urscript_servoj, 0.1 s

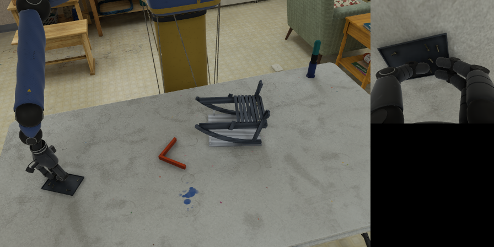R joints 80 50 -123 52 -56 20 -128, 782 -731 15, -6 2 -100, -69 -73 2, 12, tips 0 -17 157, 15 17 159, -15 17 159. Torso joints 853. Base. Camera 1747 -315 1038, -74 11 -66, 21 98 -7
servoj([1.3912, 0.8783, -2.1383, 0.9099, -0.9723, 0.3440, -2.2286])
rq_move(235)
set_thumb([0.000, -0.017, 0.157])
set_index([0.015, 0.017, 0.159])
set_middle([-0.015, 0.017, 0.159])
set_torso([0.853])
set_base([0.000, 0.000, 0.0000])

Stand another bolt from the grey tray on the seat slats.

servoj([1.3796, 0.8867, -2.1270, 0.9171, -0.9482, 0.3378, -2.2209])
rq_move(247)
set_thumb([0.000, -0.014, 0.156])
set_index([0.015, 0.013, 0.158])
set_middle([-0.015, 0.014, 0.158])
set_base([0.000, 0.000, -0.0002])
